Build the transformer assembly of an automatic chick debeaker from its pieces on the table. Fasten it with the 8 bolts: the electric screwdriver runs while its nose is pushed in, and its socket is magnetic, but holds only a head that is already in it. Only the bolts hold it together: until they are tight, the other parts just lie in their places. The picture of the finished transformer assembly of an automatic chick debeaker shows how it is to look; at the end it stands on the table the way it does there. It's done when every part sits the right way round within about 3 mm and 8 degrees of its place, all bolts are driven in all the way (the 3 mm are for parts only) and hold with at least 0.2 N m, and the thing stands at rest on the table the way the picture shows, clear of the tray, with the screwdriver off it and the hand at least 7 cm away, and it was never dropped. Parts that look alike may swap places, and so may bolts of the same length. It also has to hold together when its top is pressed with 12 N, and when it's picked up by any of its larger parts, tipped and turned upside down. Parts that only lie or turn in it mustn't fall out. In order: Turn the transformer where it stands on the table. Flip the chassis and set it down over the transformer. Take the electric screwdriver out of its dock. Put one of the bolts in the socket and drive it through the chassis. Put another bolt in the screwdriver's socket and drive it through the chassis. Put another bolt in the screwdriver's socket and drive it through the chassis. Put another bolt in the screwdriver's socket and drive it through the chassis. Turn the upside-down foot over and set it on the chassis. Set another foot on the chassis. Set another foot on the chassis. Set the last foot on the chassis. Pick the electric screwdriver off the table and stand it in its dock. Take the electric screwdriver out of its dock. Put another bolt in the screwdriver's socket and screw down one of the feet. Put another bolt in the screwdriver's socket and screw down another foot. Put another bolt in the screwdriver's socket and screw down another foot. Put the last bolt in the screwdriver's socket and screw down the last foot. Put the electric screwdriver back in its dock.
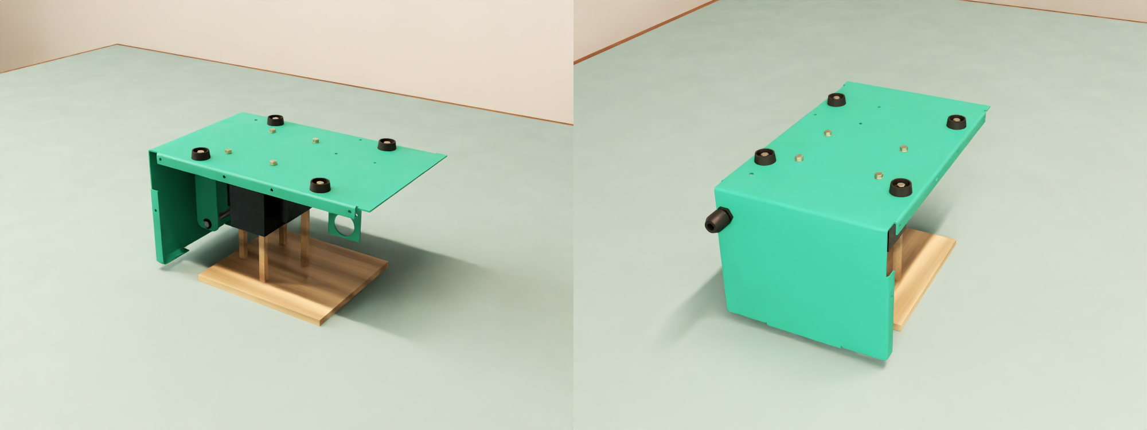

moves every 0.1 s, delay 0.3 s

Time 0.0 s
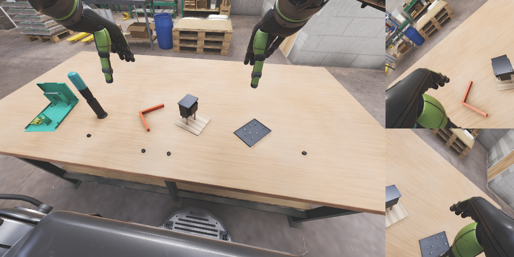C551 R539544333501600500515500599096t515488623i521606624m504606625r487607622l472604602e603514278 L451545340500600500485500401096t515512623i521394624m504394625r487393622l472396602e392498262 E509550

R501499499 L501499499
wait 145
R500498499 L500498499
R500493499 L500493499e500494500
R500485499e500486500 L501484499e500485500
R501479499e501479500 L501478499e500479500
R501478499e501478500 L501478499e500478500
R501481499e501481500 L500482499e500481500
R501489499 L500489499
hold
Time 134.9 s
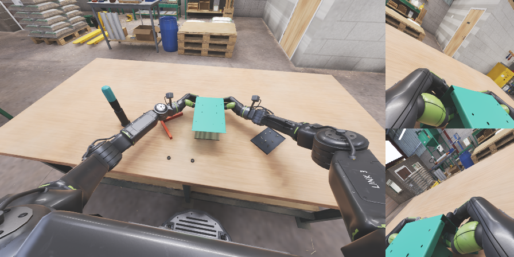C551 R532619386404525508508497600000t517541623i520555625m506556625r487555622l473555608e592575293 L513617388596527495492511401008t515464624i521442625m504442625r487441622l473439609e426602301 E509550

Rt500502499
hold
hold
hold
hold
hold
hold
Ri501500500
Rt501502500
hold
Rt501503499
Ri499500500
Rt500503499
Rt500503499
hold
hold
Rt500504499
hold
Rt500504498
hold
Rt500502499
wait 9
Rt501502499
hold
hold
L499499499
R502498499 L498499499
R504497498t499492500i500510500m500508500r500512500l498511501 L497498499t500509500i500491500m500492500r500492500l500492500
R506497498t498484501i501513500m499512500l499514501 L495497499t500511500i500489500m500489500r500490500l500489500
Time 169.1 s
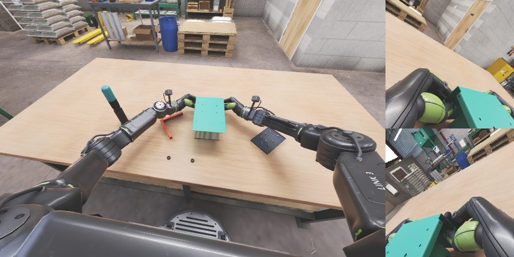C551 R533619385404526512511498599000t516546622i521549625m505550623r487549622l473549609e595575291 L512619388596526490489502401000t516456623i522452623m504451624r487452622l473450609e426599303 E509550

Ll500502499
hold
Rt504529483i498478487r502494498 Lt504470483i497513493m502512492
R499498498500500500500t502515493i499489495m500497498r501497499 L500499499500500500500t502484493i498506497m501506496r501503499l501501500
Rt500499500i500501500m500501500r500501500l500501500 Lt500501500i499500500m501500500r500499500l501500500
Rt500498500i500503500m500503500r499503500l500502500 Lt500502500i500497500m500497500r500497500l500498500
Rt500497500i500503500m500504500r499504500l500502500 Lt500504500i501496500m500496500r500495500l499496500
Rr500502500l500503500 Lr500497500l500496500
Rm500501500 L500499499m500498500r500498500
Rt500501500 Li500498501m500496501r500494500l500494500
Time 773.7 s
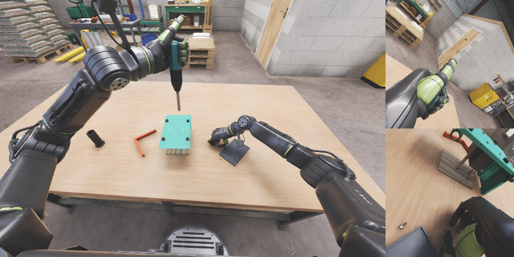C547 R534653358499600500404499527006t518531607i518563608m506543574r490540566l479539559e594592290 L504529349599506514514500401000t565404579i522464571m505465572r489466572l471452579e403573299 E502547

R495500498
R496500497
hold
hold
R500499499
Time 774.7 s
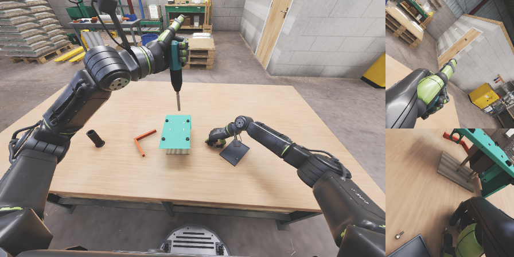C547 R531654358500600501404499527006t518531607i518563608m506543574r490540566l479539559e592592291 L504529349599506514514500401000t565404579i522464571m505465572r489466572l471452579e403573299 E502547

Rm500500502
R500497499
R500494499t500501500i500499500
R500491499500501500500t500503499i500497499m500500497r500500497l500500498
R500489499499504500500
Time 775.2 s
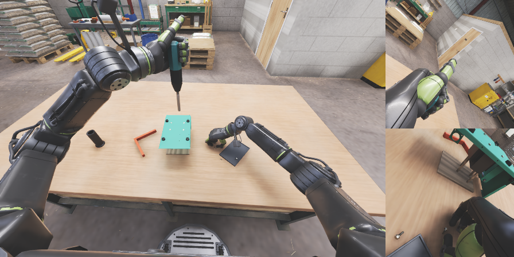C547 R531654358499600500404499527006t518531607i518562608m507544574r490540566l479539560e589598288 L504529349599506514514500401000t565404579i522464571m505465572r489466572l471452579e403574299 E502547

R500488499499508501500t500501500i500500501m500500501r499500500l500499500
R501489499499511501500i500501501r500500502l500500501
R502493498498514501500r500500502
R501495498498517501500
R501496498498518501500
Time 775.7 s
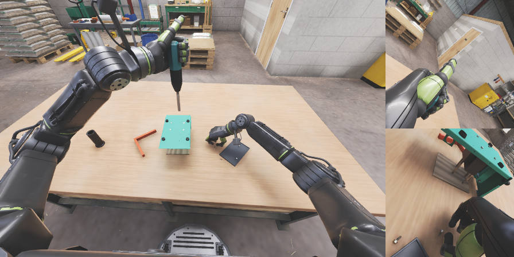C547 R531650358499600500405499533003t518534606i518560607m507543572r490540564l479539558e591597288 L504529349599506514514500401000t565404579i522464571m505465572r489466572l471452579e403574299 E502547

R502497498498518502500
R502498498497519502500
R502497498498519502500
R501497498498518502500
R501497498498518502500
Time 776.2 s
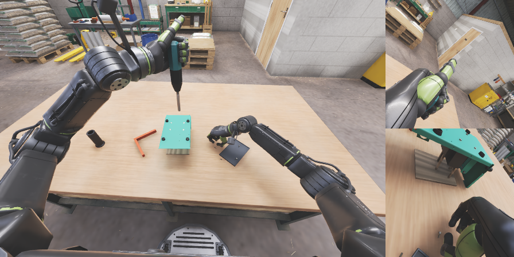C547 R532648357496600496420499560004t518533606i518561608m507543575r490540566l478539559e595599284 L504529349599506514514500401000t565404579i522464571m505465572r489466572l471452579e403574299 E502547

R501498498499518502500
R501498498499519502500
R502498497499519502500
R501498497499518502500
R501497498499518503500
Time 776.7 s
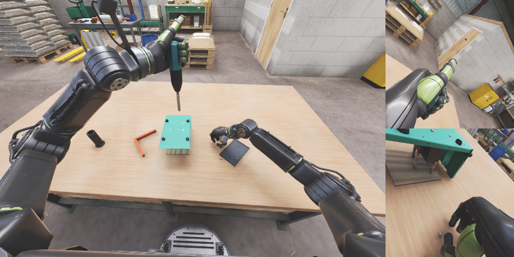C547 R532647357491599495445499584004t518533606i518561608m507543575r490540566l478539559e597601280 L504529349599506514514500401000t565404579i522464571m505465572r489466572l471452579e403574299 E502547

R501497498499518503500e497506497
R501498497499518502500
R501498498500518502500
R500497498500518503500
R501498497500519503500
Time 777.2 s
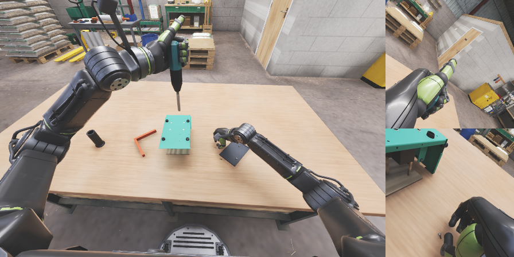C547 R533646356484599497478500597004t518533606i518561608m507543575r490540566l478539559e597605276 L504529349599506514514500401000t565404579i522464571m505465572r489466572l471452579e403574299 E502547

R501498497500519502500
R501498497500518502500
R501498497501518503500
R501498497501518503500
R501498497501518502500
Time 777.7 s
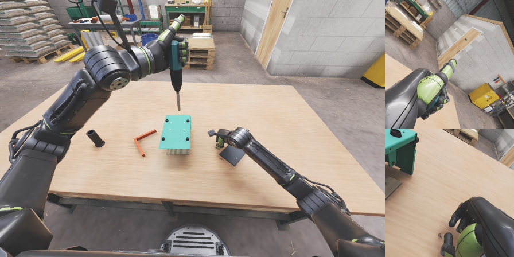C547 R533645355479598503513500599004t518533606i518561608m507543575r490540566l478539559e592610274 L504529349599506514514500401000t565404579i522464571m505465572r489466572l471452579e403573299 E502547

R500498497501518502500
R500498498501518502500
R501499498501519502500e485505501
R501499497502519502500
R500498497502518501500
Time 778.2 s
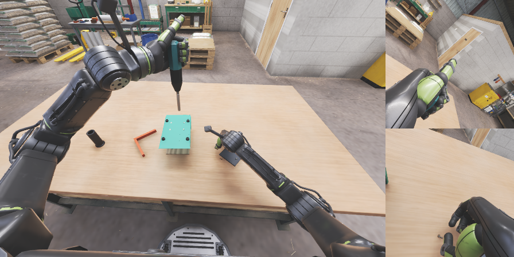C547 R534644355477596512546500589004t518533606i518561608m507543575r490540566l478539559e585615272 L504529349599506514514500401000t565404579i522464571m505465572r489466572l471452579e403573299 E502547

R500498497502518501500
R500498497502517502500
R500499497502515502500
R500499498501512501500
R500499499501509500500
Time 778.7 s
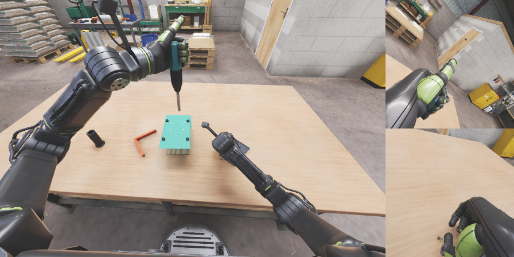C547 R534644354479595523574499568004t518533606i518561608m507543575r490540566l478539559e577619272 L504529349599506514514500401000t565404579i522464571m505465572r489466572l471452579e403574299 E502547

R501498499501505500500
hold
hold
hold
hold
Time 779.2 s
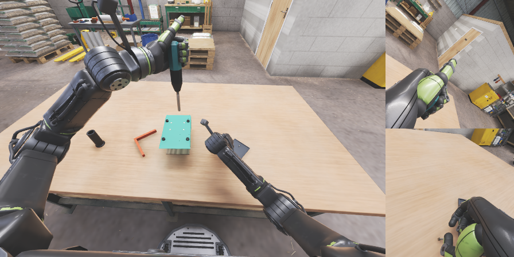C547 R534644354483594529586500551004t518533606i518561608m507543575r490540566l478539559e571621272 L504529349599506514514500401000t565404579i522464571m505465572r489466572l471452579e403574299 E502547

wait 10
R500499499500498500500
R500499499500496500500
R501499499500493500500
R501498499500490500500e514497499
R501498499500487501500
R501499499500485501500
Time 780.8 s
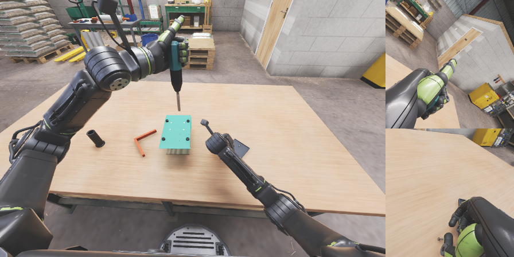C547 R534644354482594529584500554004t518533606i518561608m507543575r490540566l478539559e571621271 L504529349599506514514500401000t565404579i522464571m505465572r489466572l471452579e403574299 E502547

R501499498500485500500
R500499499500486500500
R500499499500488500500
R500499499500490500500
R501499499500493500500
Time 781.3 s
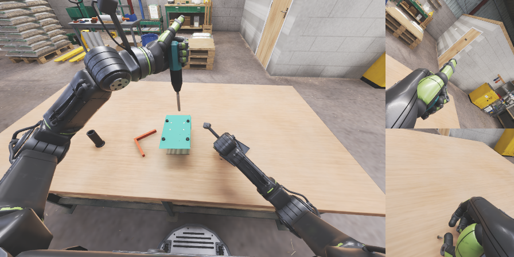C547 R534644353476594523569500572004t518533606i518561608m507543575r490540566l478539559e580619270 L504529349599506514514500401000t565404579i522464571m505465572r489466572l471452579e403574299 E502547

R500499499501495501500
hold
R500499499500500500500
hold
hold
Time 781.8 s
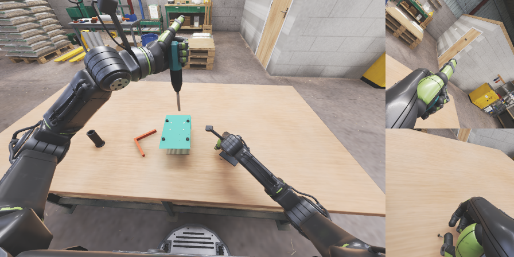C547 R534644353472594519556500583004t518533606i518561608m507543575r490540566l478539559e585618268 L504529349599506514514500401000t565404579i522464571m505465572r489466572l471452579e403574299 E502547

hold
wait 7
R501499499500499500500
R500502500500498500500
R499505500500497500500
R498509500500496500500
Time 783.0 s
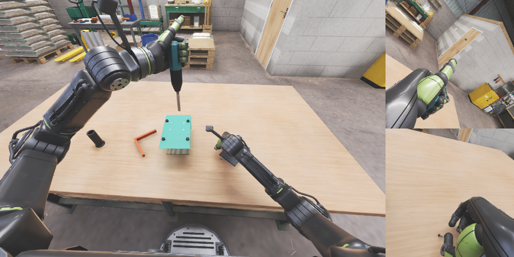C547 R534644353472594519556500583004t518533606i518561608m507543575r490540566l478539559e585618269 L504529349599506514514500401000t565404579i522464571m505465572r489466572l471452579e403574299 E502547

R499511501500495500500
R499512501500495500500e505499500
R499512501501496500500
R499509501501497500500
R500506500
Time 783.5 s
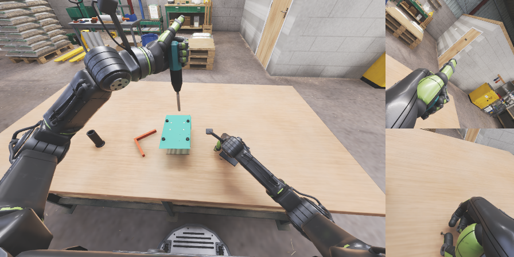C547 R533649354471594516549500587004t518533606i518561608m507543575r490540566l478539559e586618268 L504529349599506514514500401000t565404579i522464571m505465572r489466572l471452579e403574299 E502547

R500503499
R500501499
hold
hold
hold
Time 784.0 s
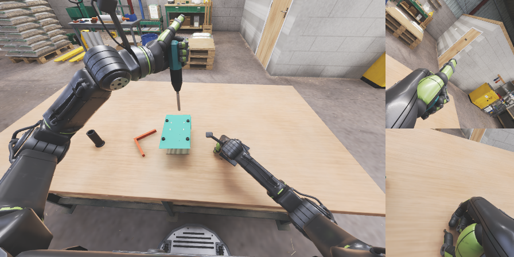C547 R533653355470594516546500589004t518533606i518561608m507543575r490540566l478539559e587618267 L504529349599506514514500401000t565404579i522464571m505465572r489466572l471452579e403573299 E502547

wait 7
R500501499
R500503499
R500504499
R501503499
hold
R501503499499500500500t499505500i500495500
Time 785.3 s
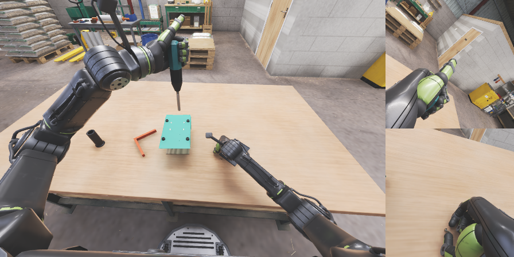C547 R532654355470594516546499589004t518533606i518561608m507543575r490540566l478539559e586618267 L504529349599506514514500401000t565404579i522464571m505465572r489466572l471452579e403573299 E502547

R501502499
Rt500504500
Ri500495500
R500501498
Rt500501500i501496500
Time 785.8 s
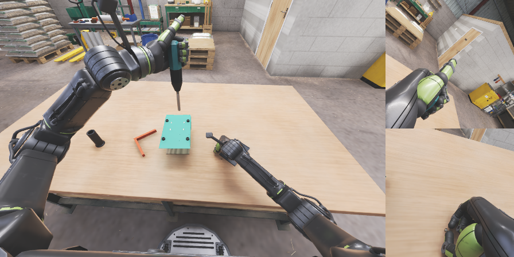C547 R533654355470594516546500589000t517537606i518557608m507543575r490540566l478539559e586618267 L504529349599506514514500401000t565404579i522464571m505465572r489466572l471452579e403573299 E502547

R500501498t500502500
Rt500503500i500498500
Rt500500501i500500501
Rt500500499i500498499m500500499r500500499
Rt500502498i500496497m500500497r500500497l500500497
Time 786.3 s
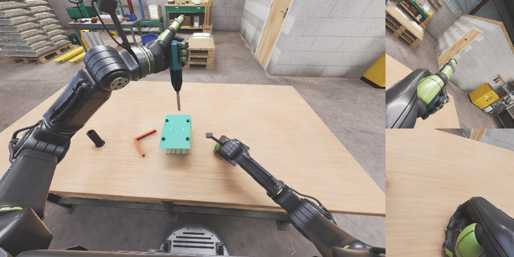C547 R532654355470594516546500589000t518539606i520552608m507543575r490540566l478539559e586618267 L504529349599506514514500401000t565404579i522464571m505465572r489466572l471452579e403573299 E502547

Rl501500497
Rt500504499m500500497r500500497
Rm500500497r500500497l501501498
Ri501496499m500500497l500500498
Rm500500497r500500497l500500498
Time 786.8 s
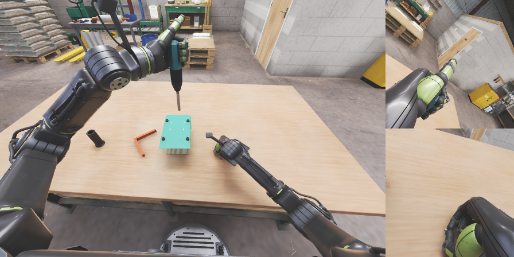C547 R533654355470594516546500589000t518539605i519552607m507543572r490540563l479539557e586618267 L504529349599506514514500401000t565404579i522464571m505465572r489466572l471452579e403573299 E502547

Ri501496498m500500497r500500497l500500498
Rm500500497l500501498e461526476
Rt500503498m500500497r500501498l500501498
Ri500497498m500501498
R502499499t500502499r499502499
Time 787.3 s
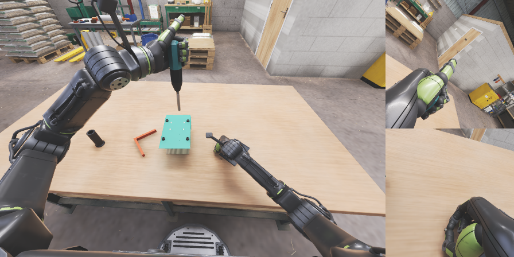C547 R533654355470594516546499589000t518539606i520552608m507544567r490540559l479540554e586618267 L504529349599506514514500401000t565404579i522464571m505465572r489466572l471452579e403573299 E502547

R501497499
R501493499m500500501r500501501l500500501
R500489499t500502499
R500488499
R500488499
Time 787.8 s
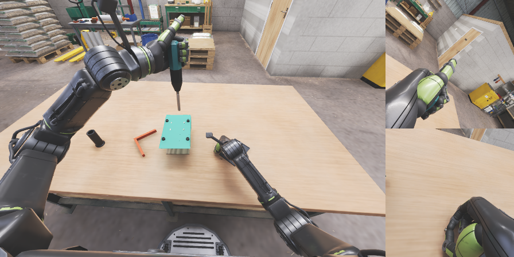C547 R533653355470594515546500589000t518539606i519552608m507544565r490542557l479541552e577624261 L504529349599506514514500401000t565404579i522464571m505465572r489466572l471452579e403573299 E502547

R500489500m500500501r500500501
R500491500i500498499l500500501
R500493499
hold
hold
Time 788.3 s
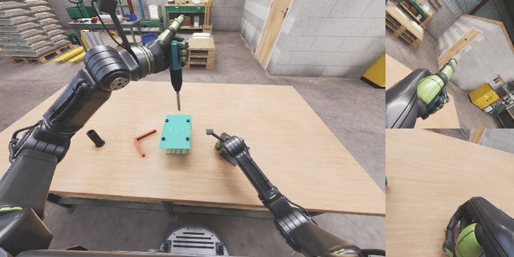C547 R533648355470594516546500589000t518539606i519552608m507544566r490542559l478541553e577624263 L504529349599506514514500401000t565404579i522464571m505465572r489466572l471452579e403573299 E502547

Rl501500500
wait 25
R500497499501499502500
R500495498502498504500
R501491497504497507500
R501487497505496510500
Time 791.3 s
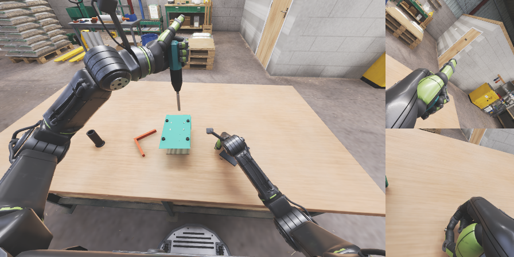C547 R533647355470594516546500589000t518539606i519552608m507544566r490542559l479541554e577623263 L504529349599506514514500401000t565404579i522464571m505465572r489466572l471452579e403573299 E502547

R500485496505494512500
R500483496506493514500
R500483496507493516500
R500482496507493516500
R499482496506493516500
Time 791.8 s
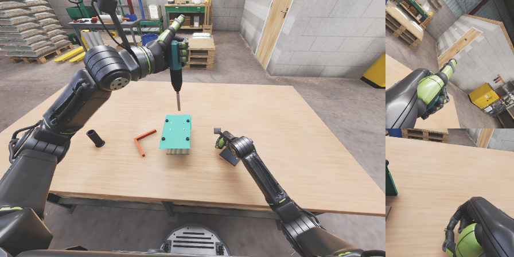C547 R532642354455587519540500592000t518539606i519552608m507544566r490542560l479541554e582624259 L504529349599506514514500401000t565404579i522464571m505465572r489466572l471452579e403573299 E502547

R499482496505493517500
R499483496504493517500e518493493
R499483495504493517500t500501500
R499483495504493517500
R498483496504493517500i500497498
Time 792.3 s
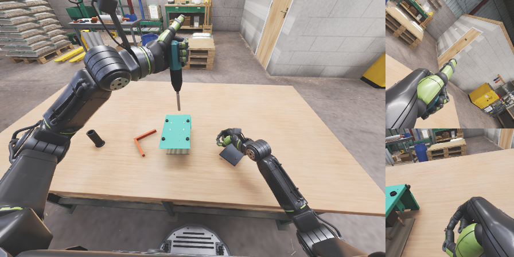C547 R530632352429567520527500596000t517539606i519552608m507544566r490542560l479541554e590622252 L504529349599506514514500401000t565404579i522464571m505465572r489466572l471452579e403573299 E502547

R498484496503493517500t500502499
R499484496502493517500
R498485496502493517500
R498485497502494517500
R498486497501494517500 L505498498
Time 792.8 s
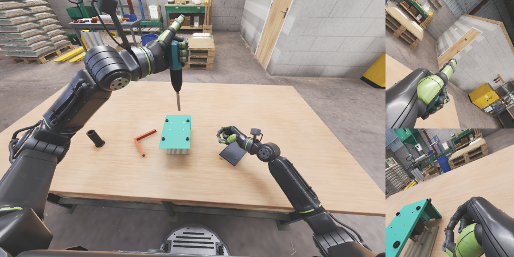C547 R529622350410540513514500599000t517539606i519552608m507544566r490542560l479541554e598618250 L504529349599506514514500401000t565404579i522464571m505465572r489466572l471452579e403573299 E502547

R497487496501494518500 L511498498
R497489496501495518500 L520498498
R498491497501496518500 L529498498m500497493
R499492497501496519500 L538497498500501500500e533498517
R499492497500496519500 L544497497500502501500
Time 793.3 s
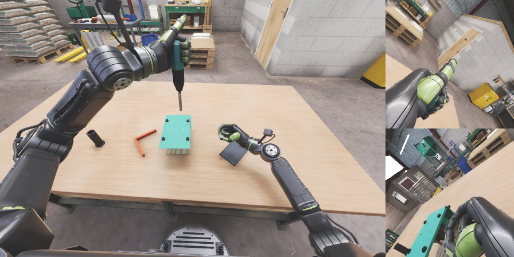C547 R528614348400509503503500600000t517539606i519552608m507544566r490542560l479541554e594621250 L506529349599506514514500401000t565404579i522464571m505465572r489466572l471452579e405574300 E502547

R498492498500496518500 L546496496500502501500e539495516
R497493498501497517500 L545496496500503501500
R497493498501497516500 L540494496500504501500
R497494498500497514500 L533494496500504500500e527493507
R498495498500498510500 L523494496501503500500
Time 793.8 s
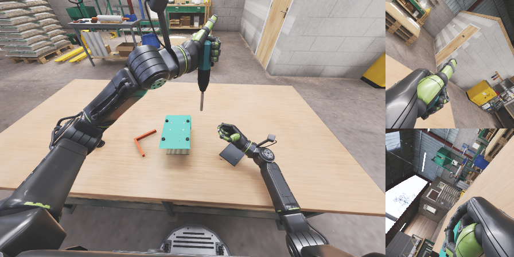C547 R527609347403475496496499600000t517539606i519552608m507544566r490542560l479541554e580627250 L527529348599506511511500401000t565404579i522464571m505465572r489466572l471452579e423573309 E502547

R498497498500499506500 L514495497
R498498498500500503500 L506497498500501501500
hold
hold
hold
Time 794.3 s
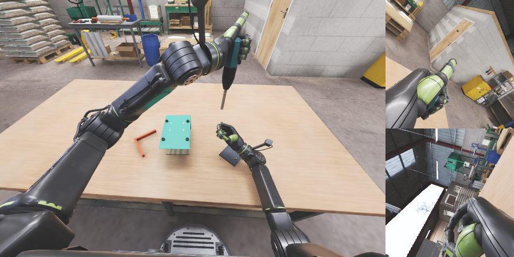C547 R526606346412454492492497600000t517539606i519552608m507544566r490542560l479541554e570629251 L544527347600506505505500400000t565404579i522464571m505465572r489466572l471452579e437571312 E502547

hold
R500499499 L499498498
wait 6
Ri501497498
hold
hold
hold
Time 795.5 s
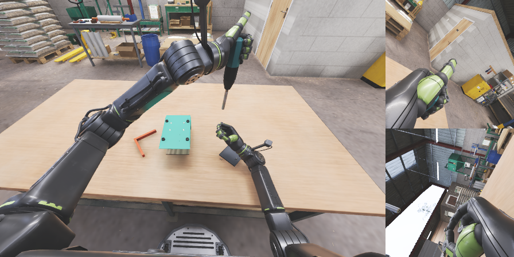C547 R526606346412453492492497600000t517539606i519552608m507544566r490542560l479541554e570629251 L544527347600506505505500400000t565404579i522464571m505465572r489466572l471452579e437571312 E502547

hold
hold
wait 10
R499499499500499500500 L499500498
R499499499500498500500 L500503498500501501500
R499498499500496499500 L500507498500503501500
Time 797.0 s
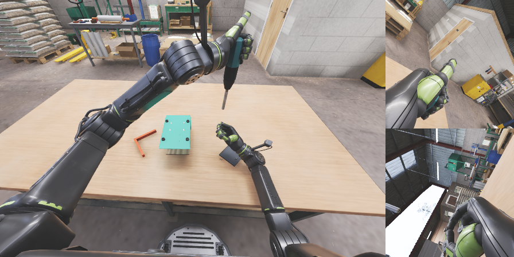C547 R526606346412453492492497600000t517539606i520552608m507544566r490542560l479541554e570629251 L544527347600506505505500400000t565404579i522464571m505465572r489466572l471452579e437571312 E502547

R499499499500494499500 L500511497500504501500
R500499500499492499500 L499516496500506500500e490509497
R500499500499490499500 L499521495500507500500
R500499499499490499500 L499523495500507501500
R499498499499491499500 L499523495500508501500e487508495
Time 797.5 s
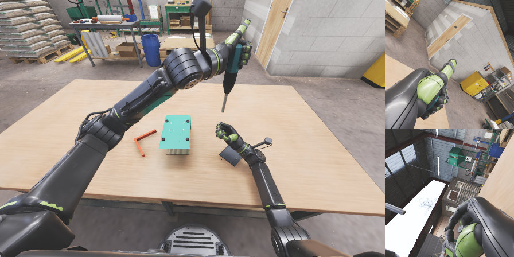C547 R526606346412454486485497599000t517539606i520552608m507544566r490542560l479541554e571628253 L545532346600506500500500400000t565404579i522464571m505465572r489466572l471452579e436573312 E502547

R499498499500493499500 L499521496500507501500
R499499499500495500500t501502499 L499519497501506501500
R500499499500497500500 L499515497501504501500e492504497
L499510498500502501500
L499506498
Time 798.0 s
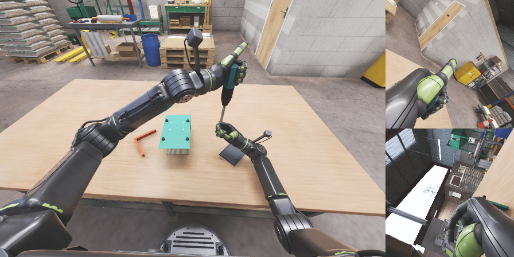C547 R526606346415455473470499595000t517539606i520552608m507544566r490542560l479541554e575625260 L545544344599506487487500401000t565404579i522464571m505465572r489466572l471452579e430579309 E502547

L499503498
R499499499 L499501498
hold
hold
R499498499
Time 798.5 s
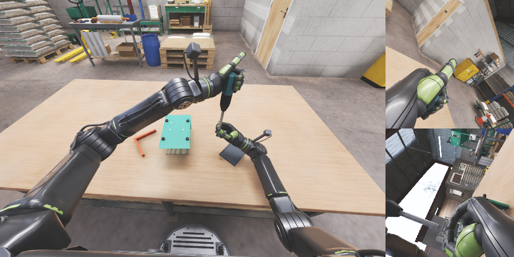C547 R527606346416455471468499595000t518539606i520552608m507544566r490542560l479541554e575624261 L544549343598506484484500401000t565404579i522464571m505465572r489466572l471452579e428582307 E502547

R499499499
R499498499
R499499499
R499498498
hold
R500499499
hold
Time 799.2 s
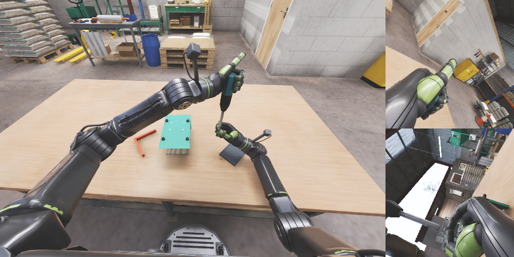C547 R526606346416455471468499595000t518539606i520552608m507544566r490542560l479541554e575624261 L544549343598506484484500401000t565404579i522464571m505465572r489466572l471452579e428582307 E502547

hold
hold
R499499499
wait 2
L499500498
L498502498
R499498499 L498504498e496500499
L498503499
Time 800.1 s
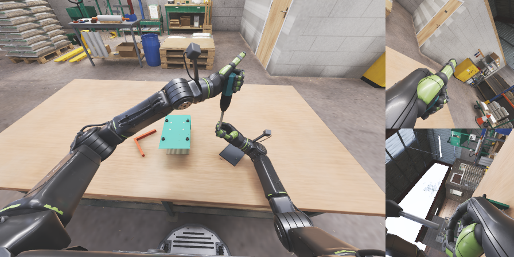C547 R526606346416455471468499595000t518539606i520552608m507544566r490542560l479541554e575625261 L544549343598506484484500401000t565404579i522464571m505465572r489466572l471452579e428582307 E502547

L499502499
L499501499
L499500498
L500500498
hold
